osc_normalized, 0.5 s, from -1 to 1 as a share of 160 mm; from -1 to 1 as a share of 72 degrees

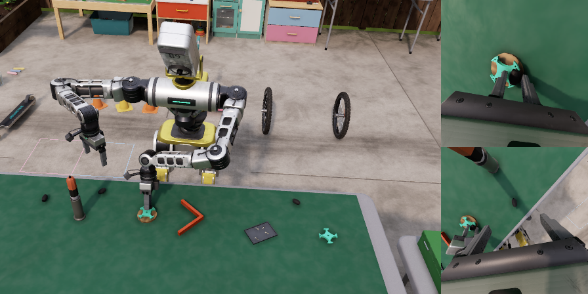R 306 -325 207, 0 0 -100, -59 -81 0, 104. L 381 -102 33, 34 1 -94, -94 -3 -34, 30. Base. Camera 1525 248 1286, -78 -4 -62, -9 99 5

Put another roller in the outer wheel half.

[-0.003, -0.004, -0.358, -0.003, -0.001, 0.015, -0.10, -0.033, 0.117, 0.273, 0.003, 0.007, -0.017, 0.45, 0.000, 0.000, 0.000]
